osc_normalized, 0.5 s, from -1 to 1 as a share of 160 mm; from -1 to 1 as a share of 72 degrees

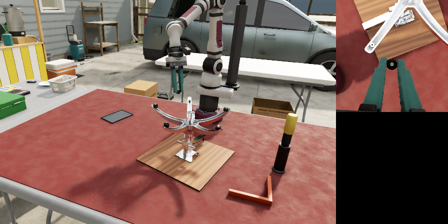R 286 -85 234, 18 19 -97, 74 -67 1, 18. Camera 1217 218 557, -86 -32 -40, -36 93 3

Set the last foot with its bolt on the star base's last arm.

[-0.117, 0.181, -0.010, -0.003, 0.003, -0.013, 0.77]
